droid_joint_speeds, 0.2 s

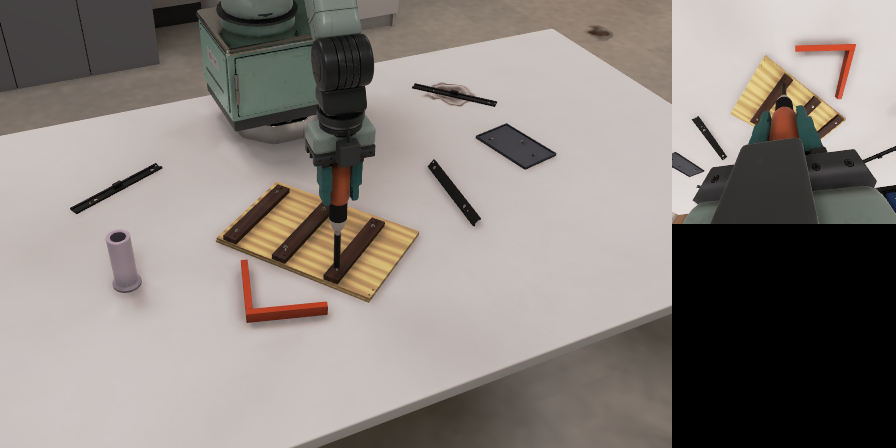R joints 6 44 -1 92 1 44 -2, 527 -91 184, 0 1 -100, -11 -99 -1, 35. Camera 1382 -508 884, -70 34 -63, 42 91 2

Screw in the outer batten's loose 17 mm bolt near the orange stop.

[0.00, 0.03, 0.00, 0.00, 0.00, -0.03, 0.00, 1.00]
